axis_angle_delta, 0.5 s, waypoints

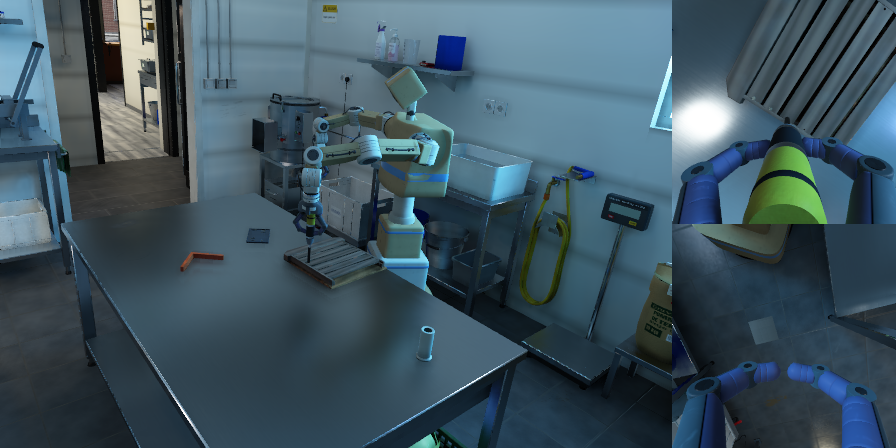R 355 -520 90, 0 1 -100, 97 23 0, 6, tips 0 -12 130, 0 11 131. L 488 431 159, -3 -13 -99, -93 37 -2, 23, tips 0 22 130, 0 -18 129. Base. Camera 674 2148 894, -15 -92 -37, -99 14 7

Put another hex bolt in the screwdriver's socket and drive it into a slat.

right position: 0.0 0.0 0.0; gripper: 0.6; thumb: 0.0 0.0 0.0; index: 0.0 0.0 0.0
left position: -0.1 0.2 0.1; gripper: 0.8; thumb: 0.0 -1.9 -1.1; index: 0.0 2.8 -2.0
base: 0.0 0.0 0.0
